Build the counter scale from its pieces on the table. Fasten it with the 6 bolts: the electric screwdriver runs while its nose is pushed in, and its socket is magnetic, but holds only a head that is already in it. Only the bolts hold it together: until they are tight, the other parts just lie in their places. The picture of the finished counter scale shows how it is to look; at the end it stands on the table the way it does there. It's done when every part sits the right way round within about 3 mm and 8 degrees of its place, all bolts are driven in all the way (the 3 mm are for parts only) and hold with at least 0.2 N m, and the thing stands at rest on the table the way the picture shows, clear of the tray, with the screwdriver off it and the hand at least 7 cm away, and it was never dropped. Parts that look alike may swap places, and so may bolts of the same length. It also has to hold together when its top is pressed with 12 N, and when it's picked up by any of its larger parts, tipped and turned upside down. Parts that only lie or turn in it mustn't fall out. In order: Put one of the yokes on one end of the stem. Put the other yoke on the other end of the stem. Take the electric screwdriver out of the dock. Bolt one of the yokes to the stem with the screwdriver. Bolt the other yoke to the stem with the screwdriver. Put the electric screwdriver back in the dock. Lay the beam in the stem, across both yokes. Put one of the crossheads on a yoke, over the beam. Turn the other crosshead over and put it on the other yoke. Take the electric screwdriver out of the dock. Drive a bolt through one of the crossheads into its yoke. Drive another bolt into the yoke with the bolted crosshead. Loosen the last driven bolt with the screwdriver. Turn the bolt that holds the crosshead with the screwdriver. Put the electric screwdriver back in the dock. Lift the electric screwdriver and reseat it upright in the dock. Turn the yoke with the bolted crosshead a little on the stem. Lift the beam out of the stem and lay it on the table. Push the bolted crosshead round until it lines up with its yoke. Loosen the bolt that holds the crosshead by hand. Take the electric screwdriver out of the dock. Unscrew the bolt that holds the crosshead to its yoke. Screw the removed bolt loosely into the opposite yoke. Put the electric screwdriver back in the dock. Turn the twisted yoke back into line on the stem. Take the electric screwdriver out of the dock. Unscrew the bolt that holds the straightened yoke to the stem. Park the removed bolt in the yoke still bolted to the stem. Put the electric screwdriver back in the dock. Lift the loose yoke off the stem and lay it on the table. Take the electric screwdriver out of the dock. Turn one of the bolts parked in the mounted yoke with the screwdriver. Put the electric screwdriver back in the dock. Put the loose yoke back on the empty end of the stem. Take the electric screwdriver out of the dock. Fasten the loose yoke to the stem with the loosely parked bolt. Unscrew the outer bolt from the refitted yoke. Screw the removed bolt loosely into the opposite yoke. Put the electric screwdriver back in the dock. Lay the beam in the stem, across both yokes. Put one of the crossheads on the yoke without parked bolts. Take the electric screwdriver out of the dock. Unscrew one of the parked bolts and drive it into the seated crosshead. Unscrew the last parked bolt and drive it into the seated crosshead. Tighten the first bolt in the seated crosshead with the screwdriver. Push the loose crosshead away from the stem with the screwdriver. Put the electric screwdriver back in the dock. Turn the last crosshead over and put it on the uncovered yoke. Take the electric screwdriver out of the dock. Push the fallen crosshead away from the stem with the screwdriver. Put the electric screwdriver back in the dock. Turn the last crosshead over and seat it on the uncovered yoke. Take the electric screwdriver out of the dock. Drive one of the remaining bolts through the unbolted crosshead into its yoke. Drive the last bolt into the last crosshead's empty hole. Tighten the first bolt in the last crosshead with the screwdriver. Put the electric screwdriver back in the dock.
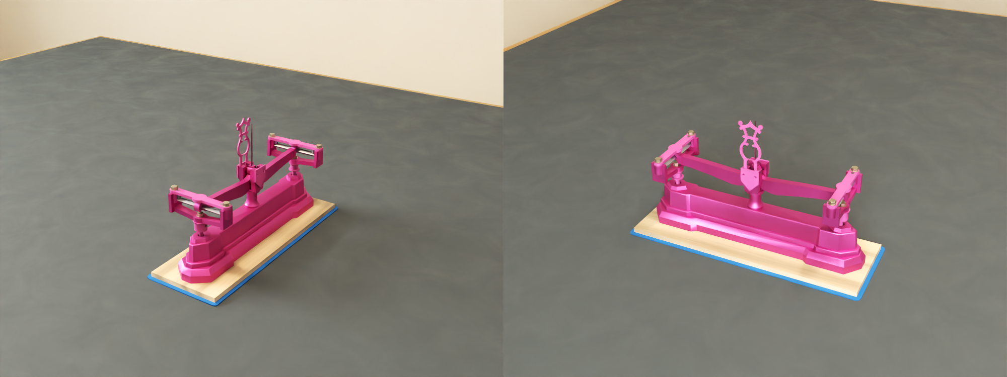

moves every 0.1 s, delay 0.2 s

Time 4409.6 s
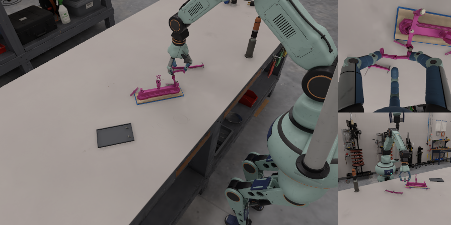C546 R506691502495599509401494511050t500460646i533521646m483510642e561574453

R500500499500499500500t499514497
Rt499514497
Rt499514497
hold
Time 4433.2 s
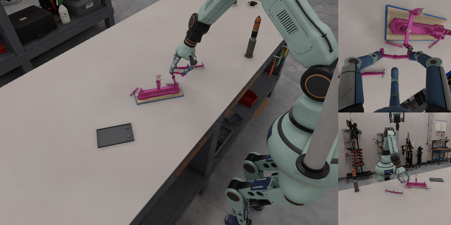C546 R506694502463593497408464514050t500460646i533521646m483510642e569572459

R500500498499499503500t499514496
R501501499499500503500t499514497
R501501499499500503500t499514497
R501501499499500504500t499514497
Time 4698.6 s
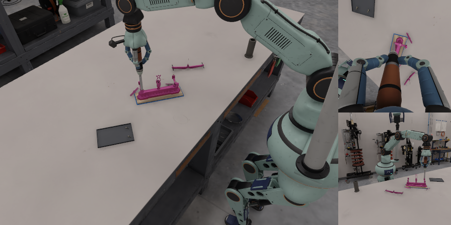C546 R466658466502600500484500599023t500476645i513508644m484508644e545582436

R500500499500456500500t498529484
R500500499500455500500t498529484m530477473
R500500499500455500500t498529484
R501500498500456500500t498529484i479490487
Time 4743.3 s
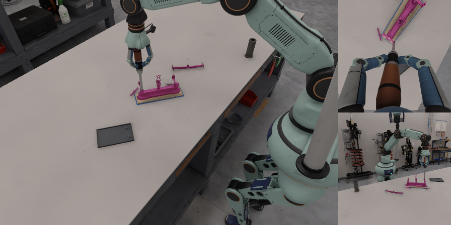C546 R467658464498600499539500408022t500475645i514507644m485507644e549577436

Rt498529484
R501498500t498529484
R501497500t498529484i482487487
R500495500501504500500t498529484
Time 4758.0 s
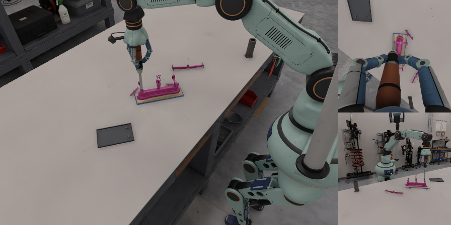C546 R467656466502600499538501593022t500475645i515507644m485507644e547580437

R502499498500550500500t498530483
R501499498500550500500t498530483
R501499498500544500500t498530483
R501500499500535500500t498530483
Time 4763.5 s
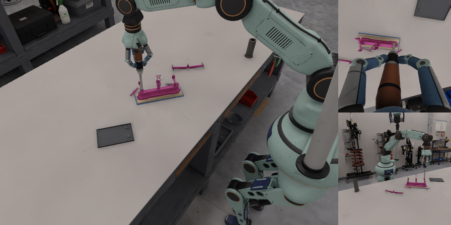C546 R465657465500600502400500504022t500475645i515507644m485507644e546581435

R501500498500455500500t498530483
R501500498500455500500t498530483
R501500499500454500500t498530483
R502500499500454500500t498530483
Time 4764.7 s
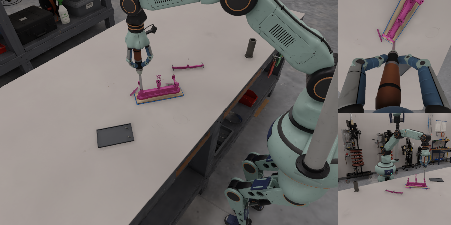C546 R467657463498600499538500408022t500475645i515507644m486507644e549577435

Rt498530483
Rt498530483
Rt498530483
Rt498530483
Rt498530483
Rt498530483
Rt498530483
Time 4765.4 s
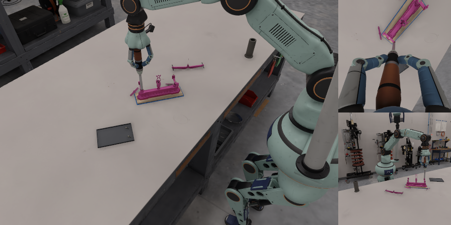C546 R467657463498600499546500411022t500475645i515507644m486507644e549577435

Rt498530483
Rt498530483
Rt498530483
Rt498530483
Rt498530483
Rt498530483
Rt498530483
Rt498530483
Rt498530483
Rt498530483
Rt498530483
Rt498530483
Rt498530483
Rt498530483
Rt498530483
R500498500t498530483
R500496500500503500500t498530483
R500494500500509500500t498530483
R499494500500520500500t498530483
R498497500500535500500t498530483
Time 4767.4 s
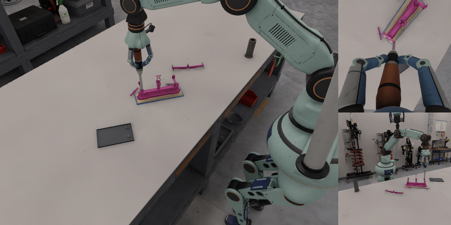C546 R467656464498600499541500409022t500475645i515507644m485507644e549576435

R497499500500545500500t498530483
R497499500500549500500t498530483
R498499500500549500500t498530483
R499499501500549500500t498530483
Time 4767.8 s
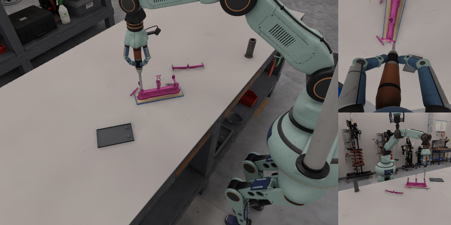C546 R466656464498600501479500402022t500475645i515507644m485507644e548577435

R499499502500550500500t498530483
R499499502499550500500t498530483
R499499502500550500500t498530483
R499500502500550500500t498530483
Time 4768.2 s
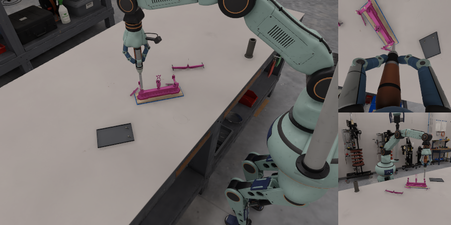C546 R465656464499600502424501436022t500475645i515507644m485507644e547578435

R499499502500550501500t498530483
R500499502500550500500t498530483
R501499502500550500500t498530483
R501500503500550500500t498530483m526475475
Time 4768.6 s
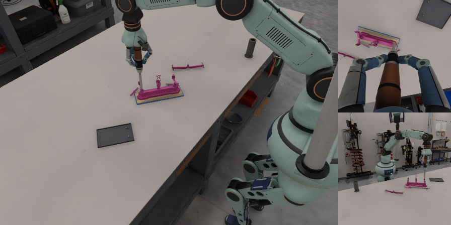C546 R465656465500600502400500507022t500475645i515507644m485507644e546580435

R502499502500550500500t498530483
R502499501500549500500t498530483
R502498501500550501500t498530483
R502499501500550501500t498530483
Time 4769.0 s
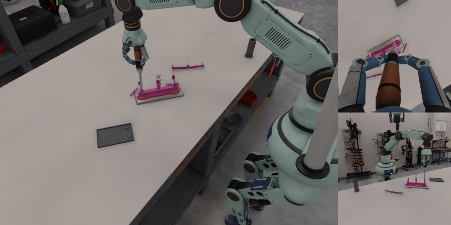C546 R465656466502600501433501574022t500475645i515507644m485507644e545582436

R502499500500550500500t498530483
R503499500499549500500t498530483
R503499500499549500500t498530483i482487488
R503499499500550500500t498530483
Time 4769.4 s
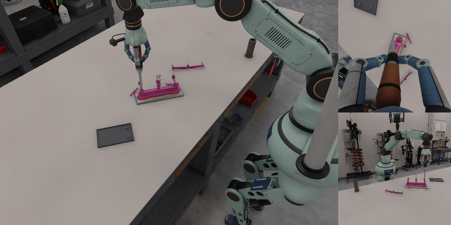C546 R466656466502600499511501599022t500475645i515507644m485507644e546581437

R502500498500550500500t498530483
R501499498500550500500t498530482
R501499498500550500500t498530483
R501499498500550500500t498530483
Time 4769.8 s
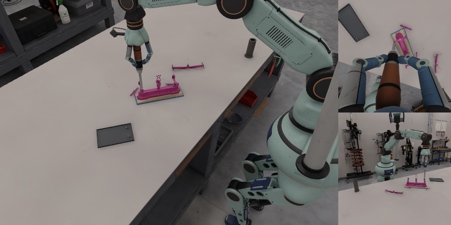C546 R467656466501600498577500564022t500475645i515507644m485507644e547580437

R501498498500544500500t498530483
R501499498500534500500t498530483
R500499499500522500500t498530483
R500499500500509500500t498530483
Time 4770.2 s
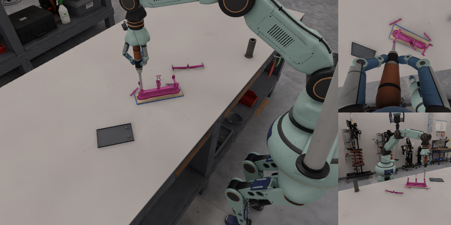C546 R468656465500600498600500510022t500475645i515507644m485507644e548578437

Rt498530483
Rt498530483
Rt498530483
Rt498530482
Rt498530482
Rt498530483
Rt498530483
Rt498530483
Rt498530483
Rt498530483
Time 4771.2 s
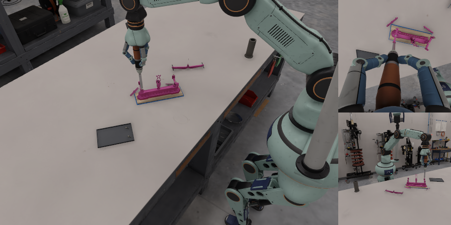C546 R468656465500600498600500497022t500475645i515507644m485507644e548578436

R500499500500501500500t498530483
Rt498530483
Rt498530483
Rt498530483
Rt498530483
Rt498530483
Rt498530483
Rt498530483
Rt498530483
Rt498530483
Rt498530483
Rt498530483
Rt498530483
R501501500t498530483
R501502500t498530482
R500502500t498530482
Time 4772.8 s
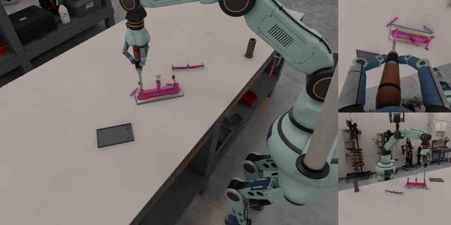C546 R468656465500600498600500496022t500475645i515507644m485507644e548578436

R500502500500496500500t498530482
R500502500500491500500t498530482
R500501500500481500500t498530483
R500499501500468500500t498530482
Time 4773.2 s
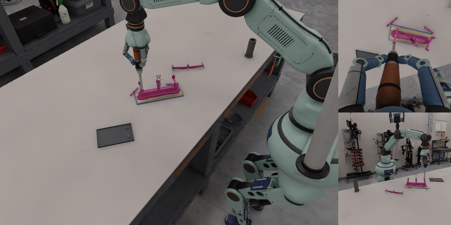C546 R468657465500600498600500500022t500475645i515507644m485507644e548578437

R499499501500460500500t498530482
R499499502500458500500t498530482
R499499501500457500500t498530482
R499499501500456500500t498530482
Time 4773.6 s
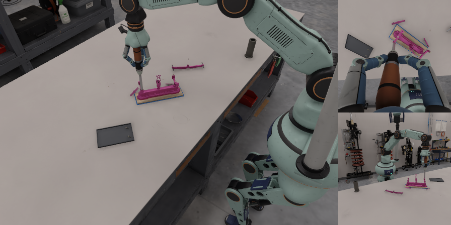C546 R467657465501600498588500548022t500475645i515507644m485507644e547580437

R499500501500456500500t498530482
R499500501500457500500t498530482
R499500501500457500500t498530482
R498500501500456500500t498530482
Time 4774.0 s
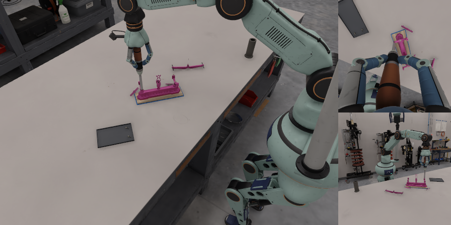C546 R467657466502600499547500588022t500475645i515507644m485507644e546581437

R498500500500457500500t498530482
R498500499500457500500t498530483
R498500499500456500500t498530483
R498500499500457500500t498530483
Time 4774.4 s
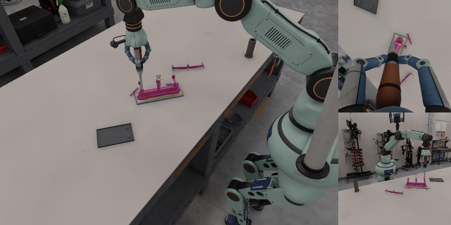C546 R466657466502600500483500599022t500475645i515507644m485507644e546582437

R499500499500457500500t498530482
R500500499500456500500t498530482
R500501498500457500500t498530483
R500500498500457500500t498530483
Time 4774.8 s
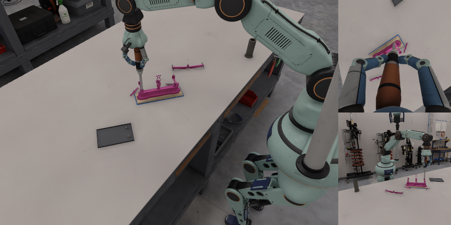C546 R465657466502600502420500560022t500475645i515507644m485507644e546581436

R500500498500457500500t498530483
R500501498500457499500t498530482i483486487
R500500498500457499500t498530483
R501500498500456500500t498530482
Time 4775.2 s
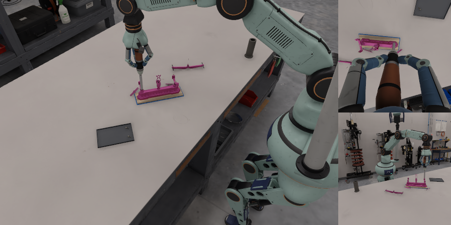C546 R465657465500600502400500499022t500475645i514507644m485507644e547580435

R501500498500457500500t498530483
R501500498500457500500t498530483
R501500498500456500500t498530483
R501500499500457500500t498530483
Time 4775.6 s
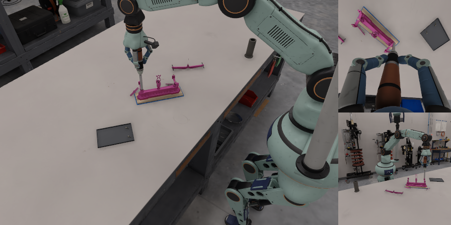C546 R466657464499600502417500444022t500475645i514507644m485507644e547578435

R501500499500457499500t498530483
R502500500500456499500t498530483
R502500500500457500500t498530483
R502500500500457500500t498530483
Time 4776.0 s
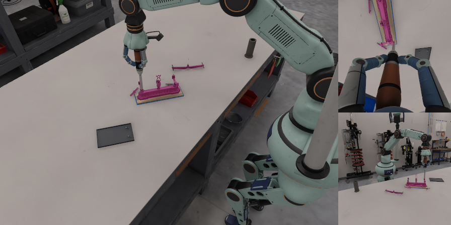C546 R466657463498600501478500402022t500475645i515507644m485507644e548577435

R502500500500462500500t498530483
R501500500500472500500t498530483
R500500500500483500500t498530483
R500500500500493500500t498530483
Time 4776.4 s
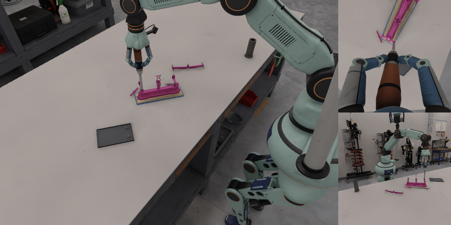C546 R467657463498600500536500407022t500475645i515507644m485507644e549577435

Rt498530483
Rt498530483
Rt498530483
Rt498530483
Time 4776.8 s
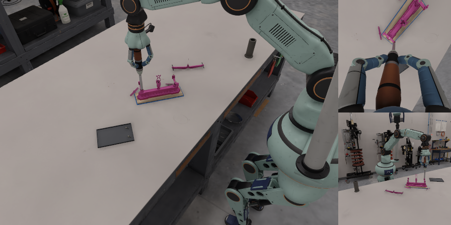C546 R467657463498600499546501411022t500475645i515507644m486507644e549577435

Rt498530483
Rt498530483
Rt498530483
Rt498530483
Rt498530483
Rt498530483
Rt498530483
Rt498530483
Rt498530483
Rt498530483
Rt498530483
Rt498530483
Rt498530483
Rt498530483
Rt498530483
Rt498530483
Rt498530483
Rt498530483
Rt498530483
R500498500t498530483
R500496500500503500500t498530483
R500494500500508500500t498530483
R499494500500520500500t498530483
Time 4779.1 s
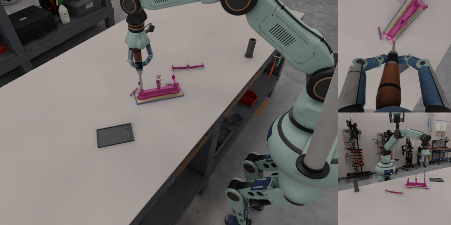C546 R467657464498600499544500410022t500475645i515507644m486507644e549577435

R499497500500535500500t498530483
R499499500500545500500t498530483
R498499501500549500500t498530483
R498499501500549500500t498530483
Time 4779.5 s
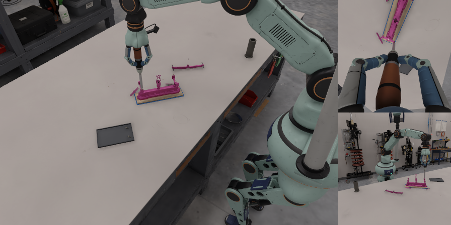C546 R466656464498600501498501400022t500475645i515507644m486507644e549576435

R499499501500549500500t498530483
R499499501499549500500t498530483
R499500501499550500500t498530483
R499500502500550500500t498530483
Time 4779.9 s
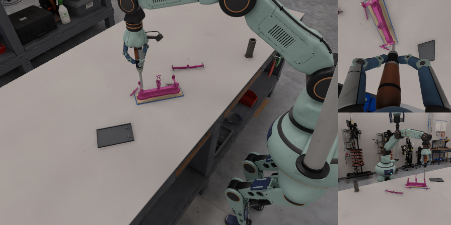C546 R466656464499600502437501423022t500475645i515507644m486507644e548577435

R499500502500549500500t498530483
R500499502500549500500t498530483
R500499503500550500500t498530483
R501499502500550500500t498530483
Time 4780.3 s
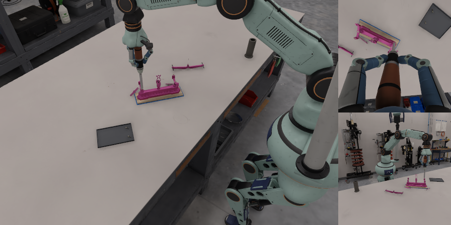C546 R465656465501600502400501497022t500475645i515507644m486507644e546580435

R501500502500550500500t498530483
R501499501500549500500t498530483
R502499501500550500500t498530483
R502499501500550500500t498530483
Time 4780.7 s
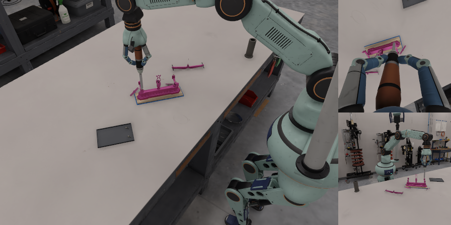C546 R466656466502600501420501559022t500475645i515507644m486507644e546581436

R502499501500549500500t498530483
R502499500500549500500t498530483
R502498500500550500500t498530483m525475476
R502498500500550500500t498530483
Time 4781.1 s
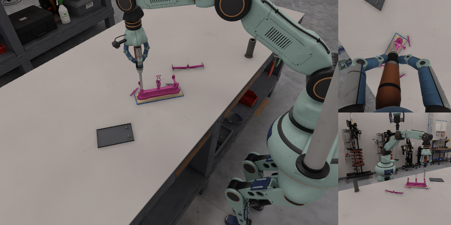C546 R466656466503600500492501600022t500475645i515507644m486507644e546581437

R502499499500549500500t498530483
R502499498500549500500t498530483
R502499498500550500500t498530483
R502499499500550501500t498530483
